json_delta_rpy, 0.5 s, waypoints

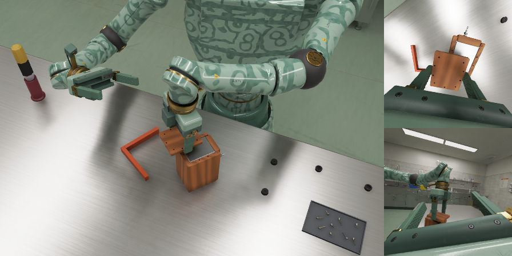R 440 -306 276, 41 86 30, 81 -50 33, 110. L 489 -142 177, -2 -6 -100, 81 59 -5, 73. Base. Camera 1066 -32 933, -62 -9 -78, -14 99 0

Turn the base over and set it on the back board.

{"right": {"position": {"x": 0.0, "y": 0.1, "z": 0.0}, "rotation": {"roll": 0.0, "pitch": -0.4, "yaw": 0.0}}, "left": {"position": {"x": 0.7, "y": 0.7, "z": -5.3}, "rotation": {"roll": 3.3, "pitch": -1.5, "yaw": -0.5}, "grip": 0.57}, "base": {"forward": 0.0, "left": -0.2, "turn_left": 0.0}}
